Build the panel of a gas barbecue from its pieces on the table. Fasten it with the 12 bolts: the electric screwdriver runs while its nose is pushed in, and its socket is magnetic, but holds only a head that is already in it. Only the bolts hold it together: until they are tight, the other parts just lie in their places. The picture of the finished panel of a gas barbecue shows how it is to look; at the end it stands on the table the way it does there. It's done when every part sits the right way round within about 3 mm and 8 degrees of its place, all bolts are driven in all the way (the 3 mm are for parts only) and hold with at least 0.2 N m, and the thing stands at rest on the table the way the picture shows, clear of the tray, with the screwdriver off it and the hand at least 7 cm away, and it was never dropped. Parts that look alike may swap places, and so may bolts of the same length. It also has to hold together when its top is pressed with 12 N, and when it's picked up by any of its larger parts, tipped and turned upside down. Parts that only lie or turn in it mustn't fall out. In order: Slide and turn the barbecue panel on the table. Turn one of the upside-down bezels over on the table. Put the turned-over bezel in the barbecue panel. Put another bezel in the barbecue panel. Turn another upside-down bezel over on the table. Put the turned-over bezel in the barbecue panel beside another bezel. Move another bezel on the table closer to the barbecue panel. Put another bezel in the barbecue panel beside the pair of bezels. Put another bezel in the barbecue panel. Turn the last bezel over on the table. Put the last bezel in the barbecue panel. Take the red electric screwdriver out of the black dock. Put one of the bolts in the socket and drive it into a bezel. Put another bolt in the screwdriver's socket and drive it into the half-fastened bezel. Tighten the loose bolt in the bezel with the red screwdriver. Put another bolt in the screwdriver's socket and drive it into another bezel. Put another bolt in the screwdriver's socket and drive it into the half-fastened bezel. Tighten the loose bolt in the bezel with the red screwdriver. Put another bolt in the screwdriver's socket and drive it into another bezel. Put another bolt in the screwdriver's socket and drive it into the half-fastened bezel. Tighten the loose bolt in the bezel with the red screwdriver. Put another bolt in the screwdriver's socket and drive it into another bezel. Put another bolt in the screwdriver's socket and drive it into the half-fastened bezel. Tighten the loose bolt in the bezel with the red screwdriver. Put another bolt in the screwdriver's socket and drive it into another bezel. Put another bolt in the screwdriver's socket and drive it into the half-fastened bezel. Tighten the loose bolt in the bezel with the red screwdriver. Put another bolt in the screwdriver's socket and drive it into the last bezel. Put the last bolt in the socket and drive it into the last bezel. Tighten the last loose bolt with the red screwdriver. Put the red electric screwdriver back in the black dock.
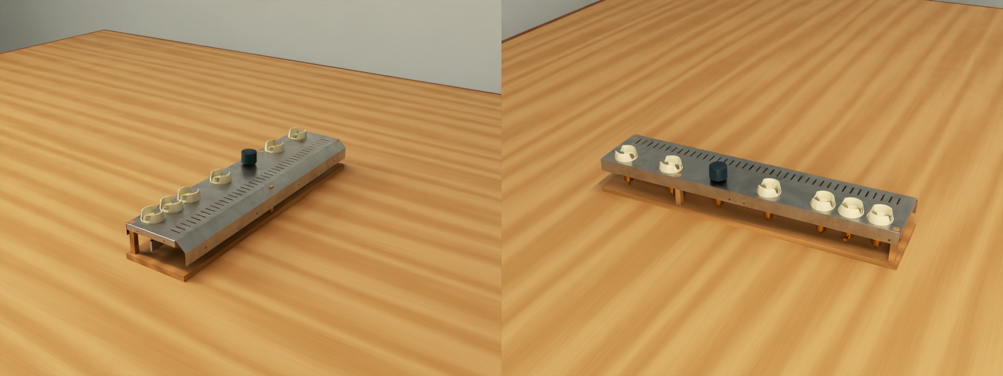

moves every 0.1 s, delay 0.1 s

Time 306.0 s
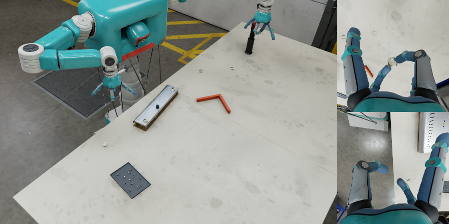C544 R443738520500600501507501400030t500478611i595500610m500522611r404500608e371676505 L622712618500600500568500573018t500516611i583500618m500485611r417500618e582670676

R504498499 L499498508
R501498500 L499498504500499500500
Lm500504498
R500498501
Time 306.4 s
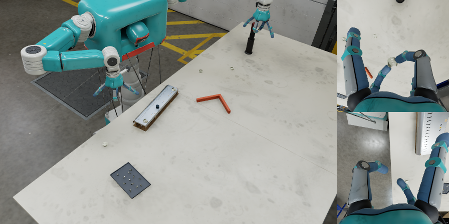C544 R444738520500600500508500400030t500478611i595500610m500522611r404500608e374677504 L622712621500600500567500575018t500516611i583500618m500485611r417500618e581670680

hold
L499498502
L499498501 B500500500
hold
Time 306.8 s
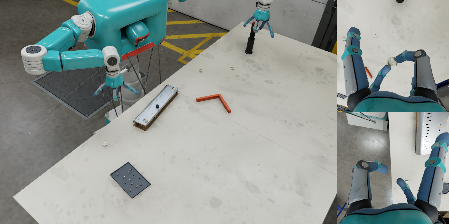C544 R444738520500600500508500400030t500478611i595500610m500522611r404500608e374677504 L622712622500600500567500575018t500516611i583500618m500485611r417500618e581670680

L499498500
R501499500 L501499502
hold
L499498502
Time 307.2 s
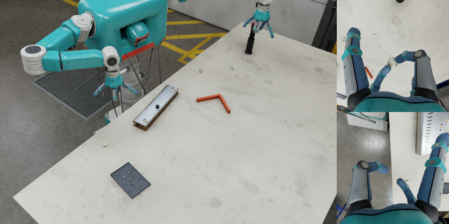C544 R444738520500600500508500400030t500478611i595500610m500522611r404500608e373677505 L622712621500600500567500574018t500516611i583500618m500485611r417500618e581670680

R499498501
L499498501
hold
hold
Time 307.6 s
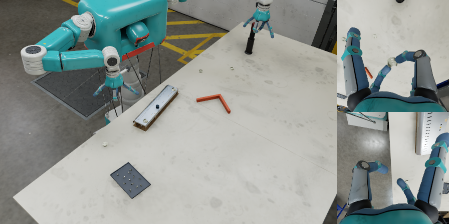C544 R444738520500600500508500400030t500478611i595500610m500522611r404500608e374677504 L622712621500600500567500574018t500516611i583500618m500485611r417500618e581670680

hold
L499498500
hold
R499499501 L500498499
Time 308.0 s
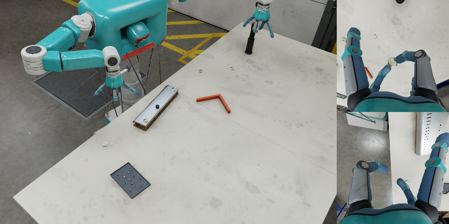C544 R444738520500600500508500400030t500478611i595500610m500522611r404500608e374677504 L622712622500600500567500574018t500516611i583500618m500485611r417500618e581670681

hold
L499498500
R499498500
hold
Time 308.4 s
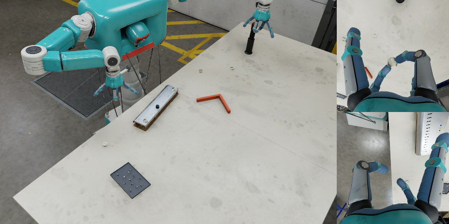C544 R444738520500600500508500400030t500478611i595500610m500522611r404500608e374677504 L622712621500600500567500575018t500516611i583500618m500485611r417500618e581670680

hold
hold
hold
hold
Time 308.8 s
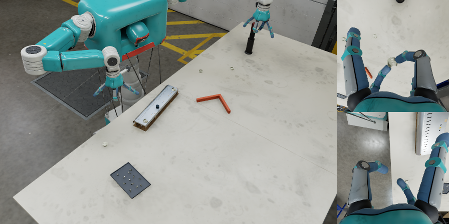C544 R444738520500600500508500400030t500478611i595500610m500522611r404500608e374677504 L622712621500600500567500575018t500516611i583500618m500485611r417500618e581670680

hold
hold
hold
hold
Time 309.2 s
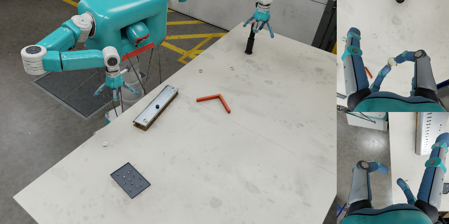C544 R444738520500600500508500400030t500478611i595500610m500522611r404500608e374677504 L622712621500600500567500575018t500516611i583500618m500485611r417500618e581670680

hold
hold
hold
hold
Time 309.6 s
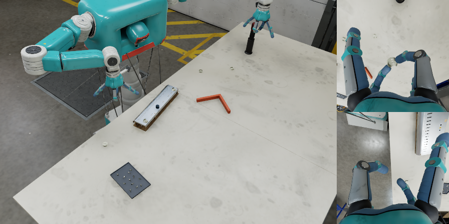C544 R444738520500600500508500400030t500478611i595500610m500522611r404500608e374677504 L622712621500600500567500575018t500516611i583500618m500485611r417500618e581670680

hold
hold
hold
hold
